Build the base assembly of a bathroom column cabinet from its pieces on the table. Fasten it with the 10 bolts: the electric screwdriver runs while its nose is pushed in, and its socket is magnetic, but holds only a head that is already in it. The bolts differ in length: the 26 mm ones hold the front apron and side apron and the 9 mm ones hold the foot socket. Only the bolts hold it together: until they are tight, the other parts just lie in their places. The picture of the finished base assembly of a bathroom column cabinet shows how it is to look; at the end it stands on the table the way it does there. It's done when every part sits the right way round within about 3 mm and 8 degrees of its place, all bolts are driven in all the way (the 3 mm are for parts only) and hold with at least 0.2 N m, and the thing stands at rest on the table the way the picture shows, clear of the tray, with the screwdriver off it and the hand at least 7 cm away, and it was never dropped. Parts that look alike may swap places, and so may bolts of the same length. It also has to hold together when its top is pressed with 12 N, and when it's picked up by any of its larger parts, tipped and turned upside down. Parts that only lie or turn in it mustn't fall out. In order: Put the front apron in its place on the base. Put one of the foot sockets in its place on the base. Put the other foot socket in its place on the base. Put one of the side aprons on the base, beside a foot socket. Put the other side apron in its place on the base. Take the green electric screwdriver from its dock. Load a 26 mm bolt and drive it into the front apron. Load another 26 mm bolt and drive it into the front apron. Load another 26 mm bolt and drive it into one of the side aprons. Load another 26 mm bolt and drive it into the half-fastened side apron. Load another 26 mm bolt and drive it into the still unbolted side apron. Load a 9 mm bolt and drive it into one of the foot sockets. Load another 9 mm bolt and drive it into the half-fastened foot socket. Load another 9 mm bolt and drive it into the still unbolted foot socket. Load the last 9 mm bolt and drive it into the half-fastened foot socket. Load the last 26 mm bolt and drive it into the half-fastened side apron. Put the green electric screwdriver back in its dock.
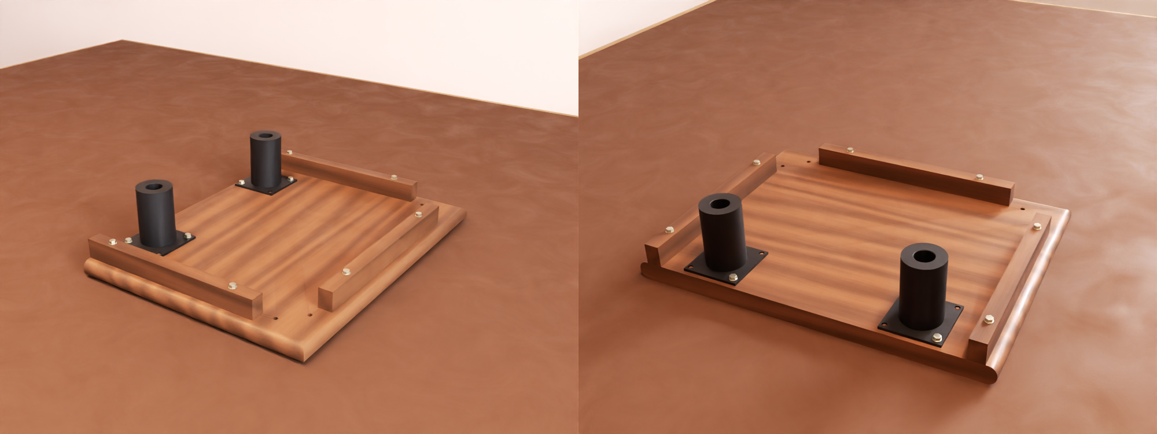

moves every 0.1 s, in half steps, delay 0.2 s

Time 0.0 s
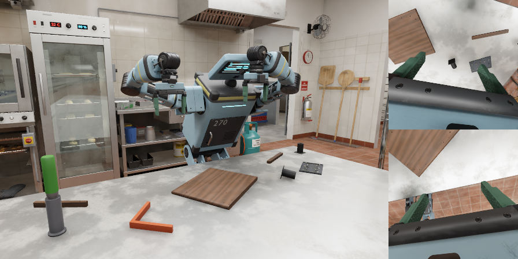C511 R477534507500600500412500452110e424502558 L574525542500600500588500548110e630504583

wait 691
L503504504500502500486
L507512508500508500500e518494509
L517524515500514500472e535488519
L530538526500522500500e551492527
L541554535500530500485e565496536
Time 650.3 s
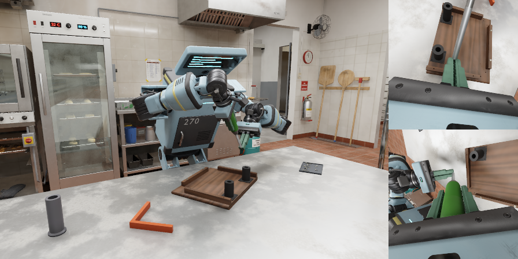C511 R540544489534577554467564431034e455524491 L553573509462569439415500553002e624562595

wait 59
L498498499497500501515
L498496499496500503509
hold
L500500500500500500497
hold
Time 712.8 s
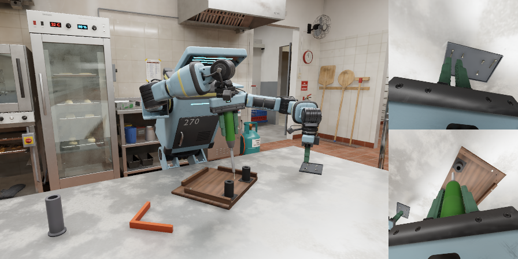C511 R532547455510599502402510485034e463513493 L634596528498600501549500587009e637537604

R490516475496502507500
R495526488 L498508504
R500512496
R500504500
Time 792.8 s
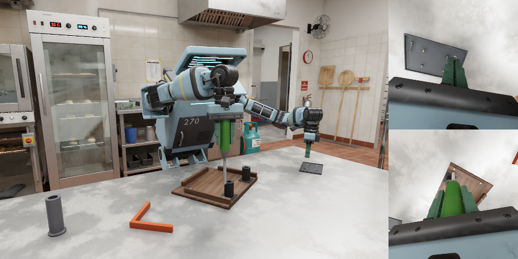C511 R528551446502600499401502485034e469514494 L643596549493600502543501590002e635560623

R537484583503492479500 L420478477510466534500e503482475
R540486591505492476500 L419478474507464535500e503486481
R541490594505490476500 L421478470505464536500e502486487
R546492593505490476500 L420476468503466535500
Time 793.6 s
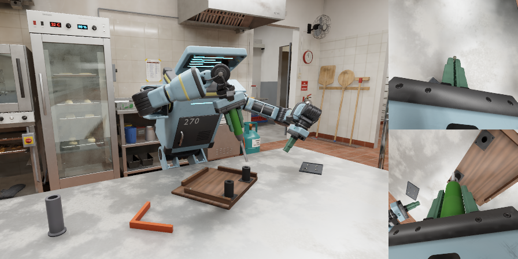C511 R544546482533594507409534475034e455520491 L610584537446584496494501600002e636554615

R542490592506492474500 L436482471497476525500
R542492592506492474500 L447488476498482517500e487526498
R539494588505492476500 L461492485499488511500
R539498579505492480500 L475498492
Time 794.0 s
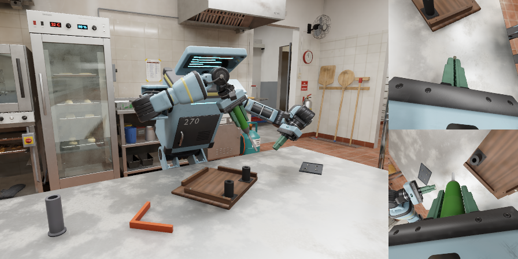C511 R553544502549586513419550471034e455525491 L595580530432571481473500596002e634559616

R538504563503492484500 L488500497
R530508544502494487500
R522510524 L498500499
R514510511
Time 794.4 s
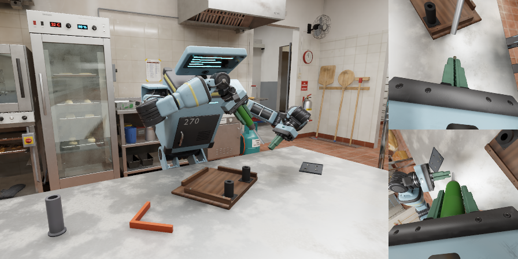C511 R562544517560578518428562468034e459530492 L590579529430568478469499595002e632562615

R507508504501500498500 L500500500
hold
R500498500
hold
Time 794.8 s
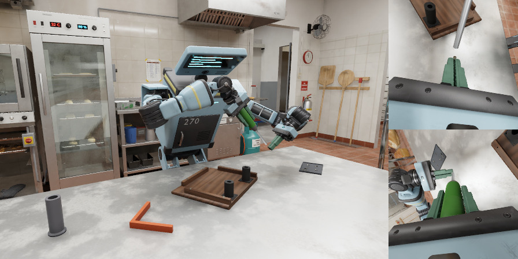C511 R564547520561577519429564468034e461533492 L590579529430568478470499595002e632562615

hold
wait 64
L500500500499500502509
L498498499
L495496497500500500500
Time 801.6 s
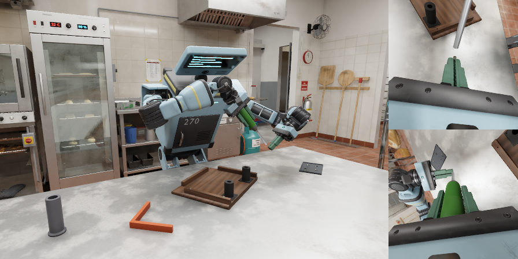C511 R564546520561577519430564468034e461533492 L590579529430568478470499595002e632562615

L493494496
L491492496
L493492496
L495492497
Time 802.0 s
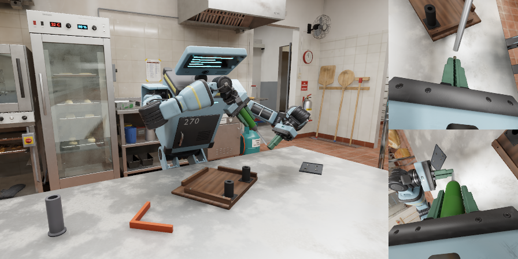C511 R564546520561577519430564468034e461533492 L589578528430568478470499595002e632562614

L496492498
L496496498
hold
hold
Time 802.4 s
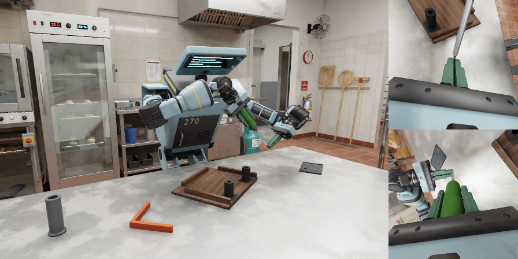C511 R564546520561577519430564468034e461533492 L588576527430568478470499595002e632562613

L500500500
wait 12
L498498499
L496496498
L496496498
L496494498
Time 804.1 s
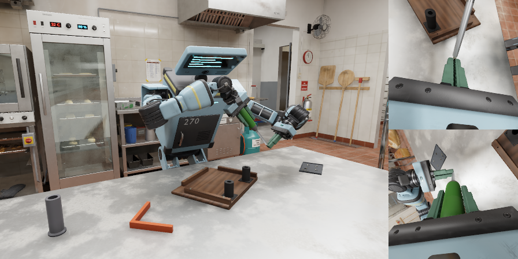C511 R564546520561577519430564468034e461533492 L587576527430568478470499595002e632562613

R500500500 L495494497
L495494497
L494494499
L494492499
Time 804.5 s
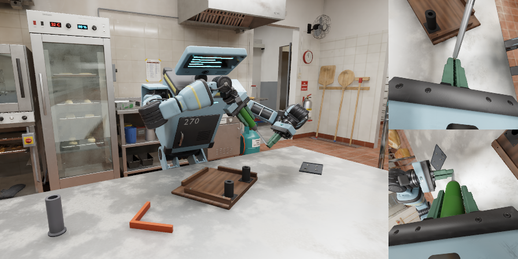C511 R564546519561577519430564468034e461533492 L587576527430568479470499595003e632562612

L492490498
L492490498
L492490498
L493488496
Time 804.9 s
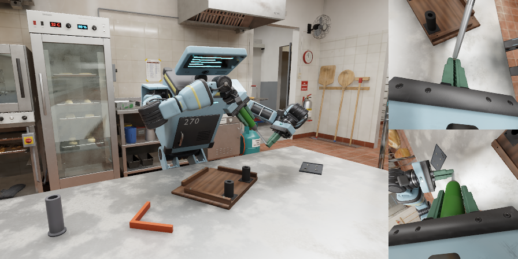C511 R564546519561577519430564468034e461533492 L586575527431569479469499595002e632561612

L493490496
L492488498
R500498500 L500500500500500500500
L502500501
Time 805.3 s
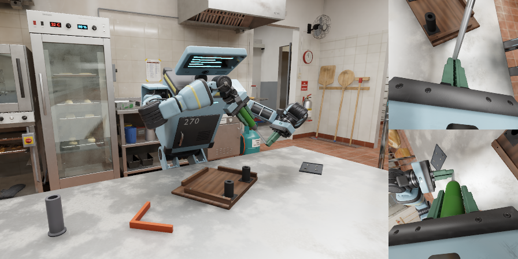C511 R564545519561577519430564468034e461533492 L585574526431569479469499595003e632561611

L500498500499500502500
hold
hold
hold
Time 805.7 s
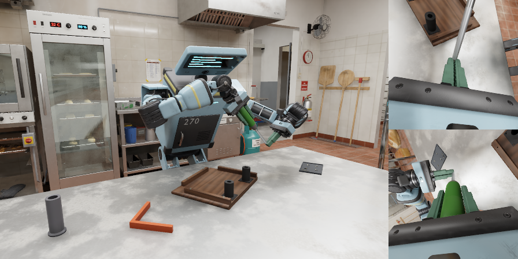C511 R564545519561577519430564468034e461532492 L586574526431569479470499595002e632561611

hold
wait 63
L498500499499500502514
L496500498499500502510
hold
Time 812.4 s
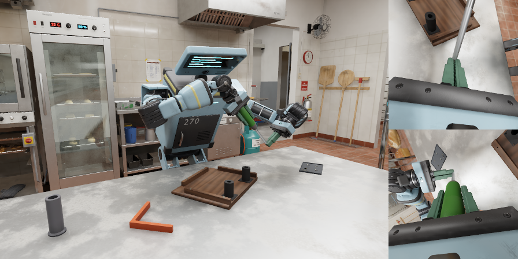C511 R564545519561577519430564469034e461532492 L586574526431569479469499595002e632561611

L497498501
hold
L502500501
L504500502
L508496502
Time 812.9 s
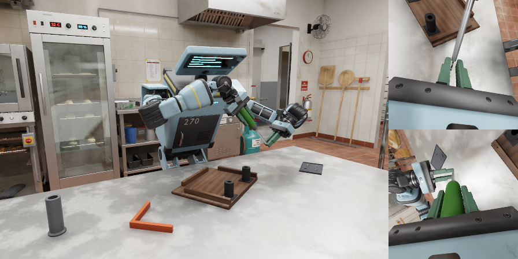C511 R564546519561577519430564468034e461532492 L585574526430568478470499595012e632561611

L514492503
R497498501 L524490505499504497500
R493498501498500504500 L537492507499508493503
R481500502497500512500 L552500508501516485500
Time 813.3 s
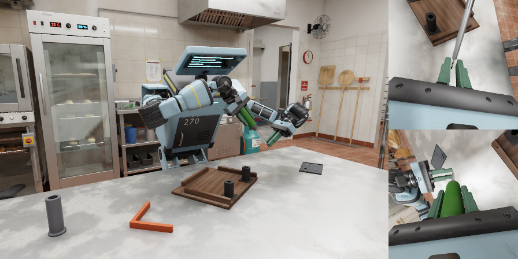C511 R564545519561577519430564468034e461532492 L587573527430568478469499595012e632561611

R468500502494500522500 L566510506502522477497
R452500503490502531500 L577522502503528470500
R438502503487502540500 L585530499504534464500
R428502505486502547500 L589532499503538462500e501458465
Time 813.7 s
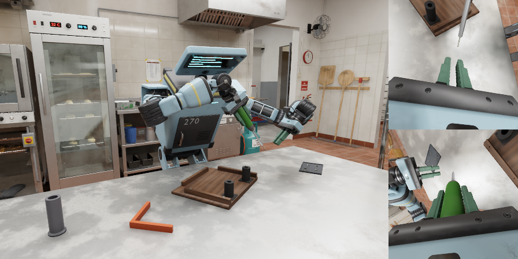C511 R560546520554583517424556467034e461529492 L598573528436576486480501598009e633556609

R424500505484500550500 L593532501499538462500e505452476
R430504506486500547500 L596532500497538461500
R442510505488502539500e508458506 L595532497492538461500
R456518503491502527500e500462504 L589532495490538462500
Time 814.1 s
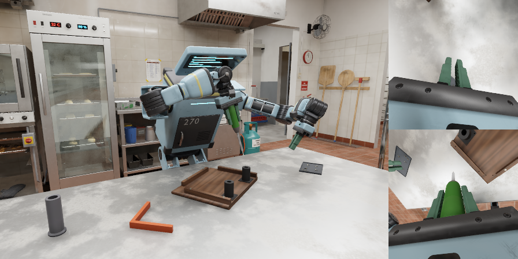C511 R545547521524597506410524463034e463519492 L617580528457590502508502600009e634548602

R472520502496500518500 L589532495489536463500
R486520502497500510500 L579534494489532468500
R496520500 L564542496491526473500
R500508500 L546540496494518481500
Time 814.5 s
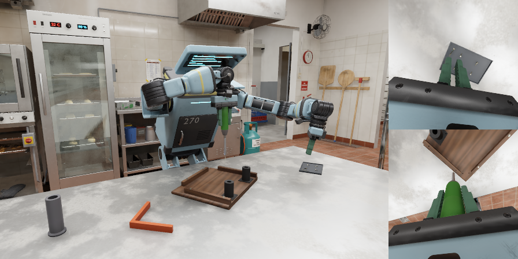C511 R535550521502600500407502463034e464512493 L637587527484599504536502593009e634543600

L529536496495510488500
L512528497496504494500
L504522500499502497500
hold
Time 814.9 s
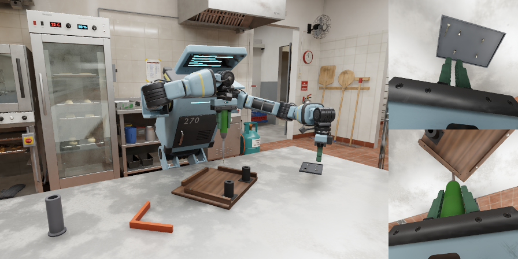C511 R535553521500600499407500463034e464513493 L648595526498600500549501587009e634545602

L500504500
hold
hold
hold
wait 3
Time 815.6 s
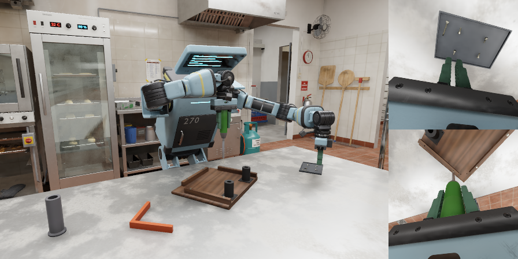C511 R535553521500600499407500463034e464513493 L649598526499600500550500587009e633546602

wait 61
R500502500
R500504500
R498508499
R498508499
R500508500
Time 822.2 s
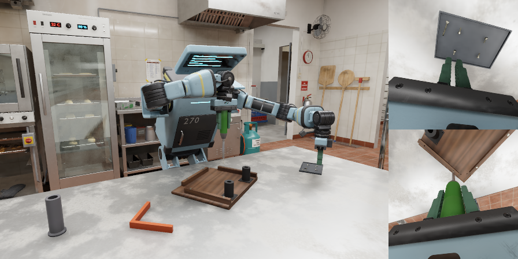C511 R535553521500600499407500463034e464514493 L649598526499600500550500587009e633546602

R500508500
R500506500
hold
R500500500
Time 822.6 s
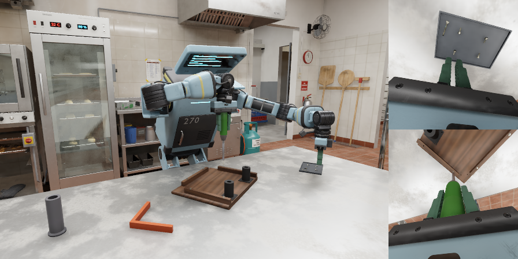C511 R534556521500600499407500463034e464515493 L649598526499600500550500587009e633546602

hold
hold
hold
hold
hold
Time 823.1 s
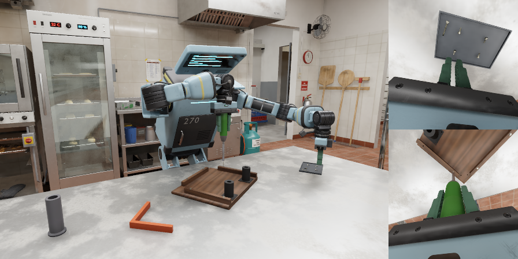C511 R534556521500600499407500463034e464515493 L649598526499600500550500587009e633546602

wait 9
R499502502
R498504504
R499508502
R500508500
R500510500
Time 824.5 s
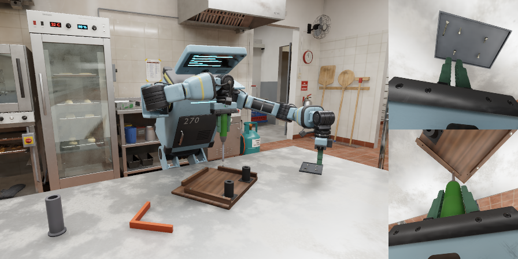C511 R534557522500600499407500463034e464516493 L649598526499600500550500587009e633546602

R500508500
R498508499
R498508499
R499510502
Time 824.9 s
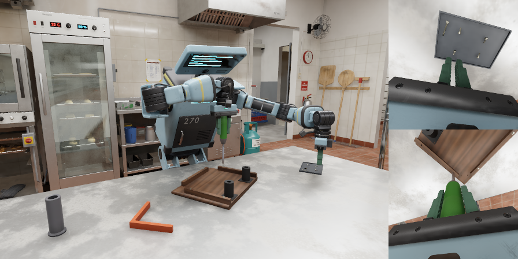C511 R534560521500600499407500463034e464517493 L649598526499600500550500587009e633546602

R499510502
R500508500
R500508500
R500498500
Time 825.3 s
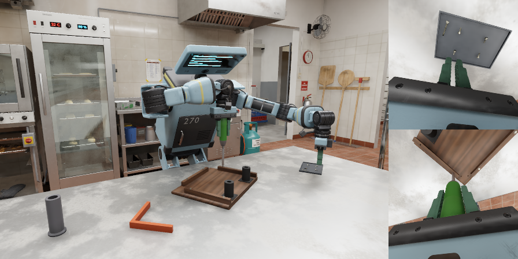C511 R534562522501600499407500463034e464519493 L649598526499600500550500587009e633546602

hold
hold
hold
hold
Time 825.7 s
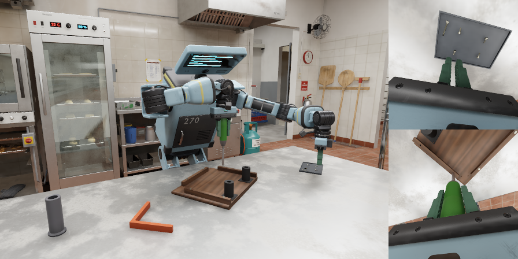C511 R534562521500600499407500463034e464519493 L649598526499600500550500587009e633546602

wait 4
R500500500
R500504500
R500508500
R500510500
hold
hold
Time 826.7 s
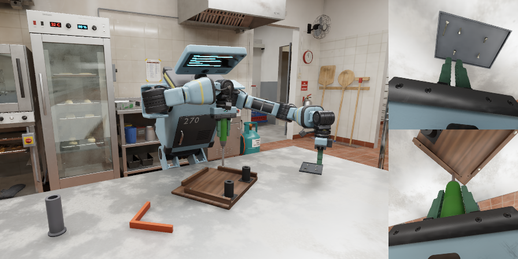C511 R534562521501600499407500463034e464519493 L649598526500600500550500587009e633546602

hold
hold
hold
Re503522499
